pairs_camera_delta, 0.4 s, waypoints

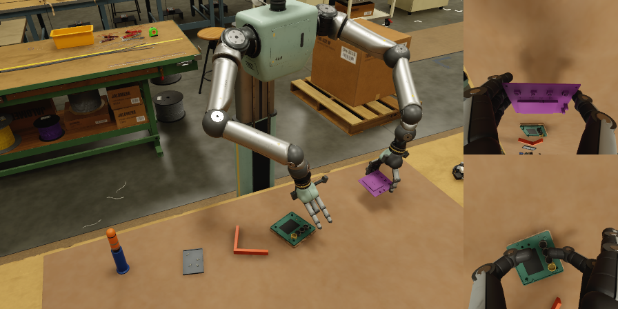R 307 211 1508, 31 71 64, 40 51 -76, 21, tips 0 -21 128, 23 97 134, 0 17 129, -23 98 133. L 630 106 1627, -19 82 54, 42 57 -71, 100, tips 0 61 145, 23 -54 147, 0 -56 147, -23 -58 147. Base. Camera 1190, -5 -81 -59

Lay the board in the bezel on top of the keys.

R: position x=+15 y=-66 z=-18 rotation rx=+19.5 ry=+17.8 rz=-17.0 grip=+1 thumb thumb_x=+0 thumb_y=+1 thumb_z=+1 index index_x=+0 index_y=+6 index_z=-4 middle middle_x=+0 middle_y=+2 middle_z=+2 ring ring_x=+0 ring_y=+5 ring_z=-4 | L: position x=-65 y=-15 z=-39 rotation rx=-12.7 ry=+4.5 rz=+27.9 grip=-15 thumb thumb_x=+0 thumb_y=-10 thumb_z=+1 index index_x=+0 index_y=+0 index_z=+1 middle middle_x=+0 middle_y=+7 middle_z=+1 ring ring_x=+0 ring_y=+9 ring_z=+1 | base forward=+0 left=+0 turn_left=+0.0
